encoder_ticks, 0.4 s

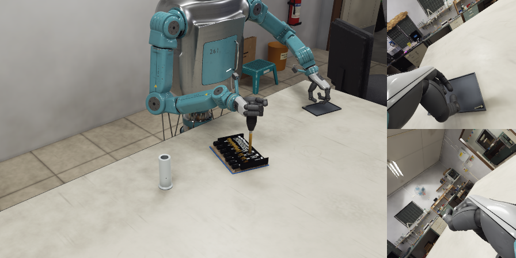R joints 11 15 -18 115 -48 -35 148, 584 -201 213, 87 50 7, 50 -87 2, 0, tips 36 63 103, 19 35 72, 6 34 71. L joints 7 59 -22 121 25 -57 60, 452 319 20, 6 -16 -98, -98 -20 -3, 3, tips 18 -34 106, 18 -60 108, 7 -43 74. Torso joints 260. Base. Camera 1350 -1232 823, -65 58 -48, 67 75 0
2175,2214,1846,3362,1499,1648,3730,0,36,63,103,19,35,72,6,34,71,2132,2725,1802,3426,2333,1401,2735,3,18,-34,106,18,-60,108,7,-43,74,260,0,0,2048

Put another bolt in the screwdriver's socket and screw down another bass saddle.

2173,2208,1848,3351,1488,1659,3737,0,34,65,101,21,45,56,5,43,56,2134,2724,1801,3425,2333,1401,2734,2,18,-34,106,18,-60,108,7,-43,74,260,0,0,2048
